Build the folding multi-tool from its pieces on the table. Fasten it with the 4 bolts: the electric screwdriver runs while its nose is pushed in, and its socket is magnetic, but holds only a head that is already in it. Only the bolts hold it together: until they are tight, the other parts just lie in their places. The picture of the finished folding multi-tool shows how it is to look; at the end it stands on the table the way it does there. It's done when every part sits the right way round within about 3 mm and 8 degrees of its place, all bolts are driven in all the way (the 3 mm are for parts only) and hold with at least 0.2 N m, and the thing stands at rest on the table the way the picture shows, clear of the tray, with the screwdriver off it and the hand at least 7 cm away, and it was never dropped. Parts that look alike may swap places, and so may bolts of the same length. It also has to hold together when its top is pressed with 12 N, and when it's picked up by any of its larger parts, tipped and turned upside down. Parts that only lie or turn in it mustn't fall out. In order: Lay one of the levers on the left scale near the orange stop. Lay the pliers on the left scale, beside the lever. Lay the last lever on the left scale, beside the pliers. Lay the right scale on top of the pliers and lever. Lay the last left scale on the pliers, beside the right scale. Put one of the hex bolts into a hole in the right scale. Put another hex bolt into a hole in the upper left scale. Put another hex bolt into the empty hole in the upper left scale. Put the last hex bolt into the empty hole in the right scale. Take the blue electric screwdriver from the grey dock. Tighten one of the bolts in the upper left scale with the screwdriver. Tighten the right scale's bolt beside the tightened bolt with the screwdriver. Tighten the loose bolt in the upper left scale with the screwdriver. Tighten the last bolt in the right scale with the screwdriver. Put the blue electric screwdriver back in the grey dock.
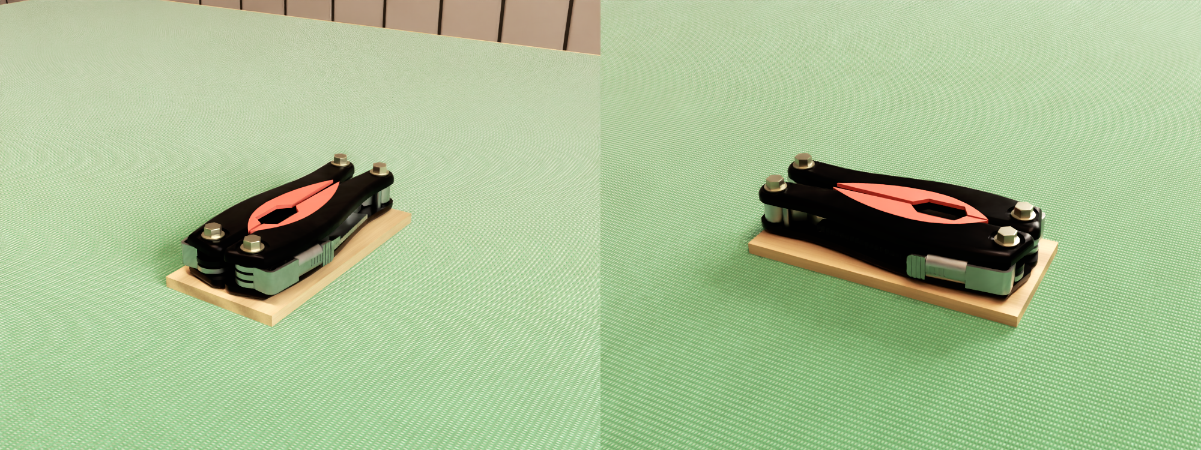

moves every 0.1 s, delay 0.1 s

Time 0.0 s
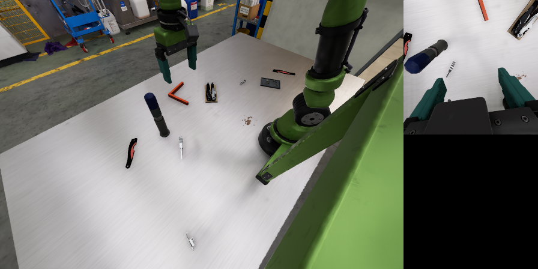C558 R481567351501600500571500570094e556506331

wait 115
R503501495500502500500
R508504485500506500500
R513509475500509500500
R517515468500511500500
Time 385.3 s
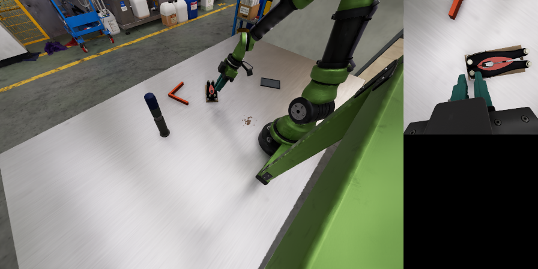C558 R517609390460592497497502600016e575504344

R487455490498506496540
R482456485497507496540
R476459480497508495531
R471463475496509495500
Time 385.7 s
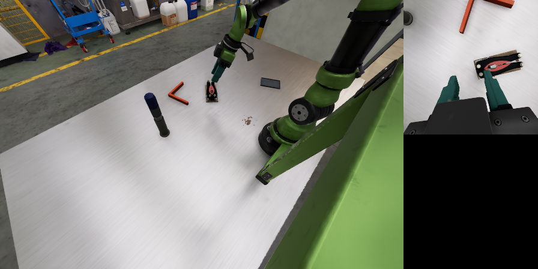C558 R510590384466594498507505600057e577502333

R468468472496510495500
R467472471497511494500
R465476470497512494500
R464479469497512494500
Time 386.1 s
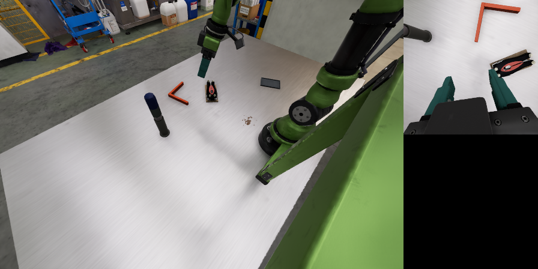C558 R495577371474597498524508597062e574502332

R463484469497512494500
R463487469497512494500
R462489468498513494500
R461491467498513494500
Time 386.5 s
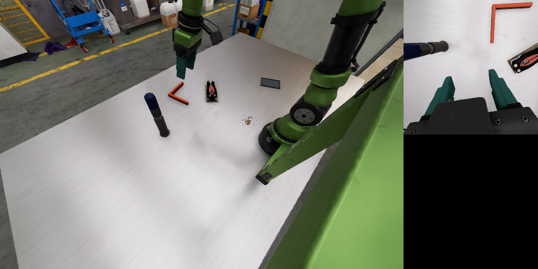C558 R479571358484599499542508590062e563505337

R461494466498513493500
R462496467499514493500
R464497469499514494500
R467498472499513494500
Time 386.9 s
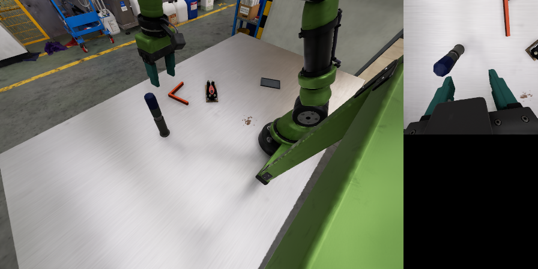C558 R463568344494600499560504580062e544513338

R474499478500511495500
R481500483500510496500
R490500491500506498500
R496501497
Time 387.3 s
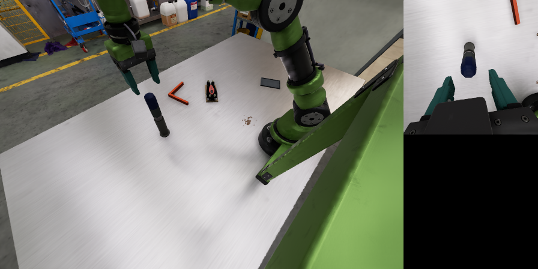C558 R455568336501600500571500571062e533521335

R499500500
hold
hold
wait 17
R500502500500502500500
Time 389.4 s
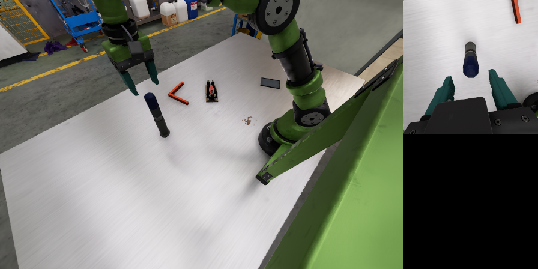C558 R455568336500600500571500571062e532522335

R500509500500510500500
R499518500500517500488
R499526501500513500500
R500531501
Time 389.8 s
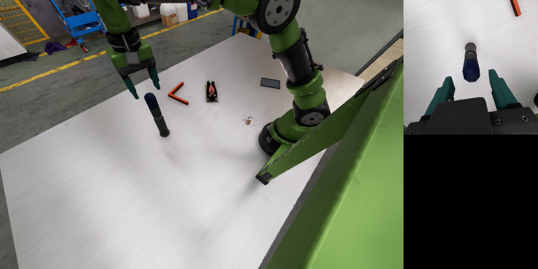C558 R454575336500600500582500557062e532522335

R501532500
R501530500
R500525500
R500520500
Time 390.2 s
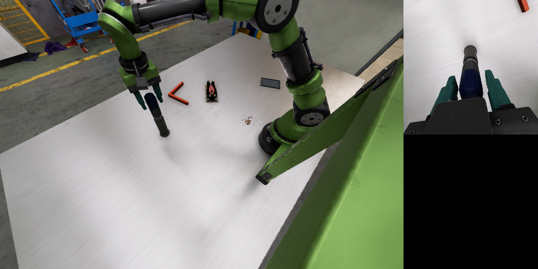C558 R455588336500600500582500557050e532522337

R500514499
R500509500
R500504500
hold
